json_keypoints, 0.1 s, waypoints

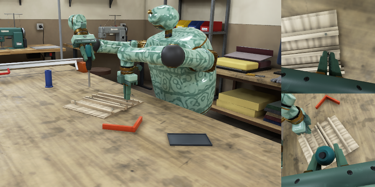R 577 -123 227, 0 60 -80, 100 0 0, 29. L 461 38 49, -3 -4 -100, 1 100 -4, 6. Base. Camera 1206 1175 439, -57 -78 -26, -81 58 2
{"right": {"points": [577.6, -195.7, 322.8, 552.6, -123.5, 227.0, 602.0, -123.5, 226.9]}, "left": {"points": [464.6, 43.2, 168.8, 461.4, 51.0, 48.4, 461.1, 25.0, 49.5]}, "base": [0.0, 0.0, 0.000]}

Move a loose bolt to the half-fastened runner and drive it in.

{"right": {"points": [577.6, -195.6, 324.1, 566.4, -123.4, 228.3, 587.6, -123.4, 228.2]}, "left": {"points": [464.1, 42.7, 166.9, 460.9, 49.1, 46.5, 460.7, 25.9, 47.5]}, "base": [0.0, -0.5, 0.000]}
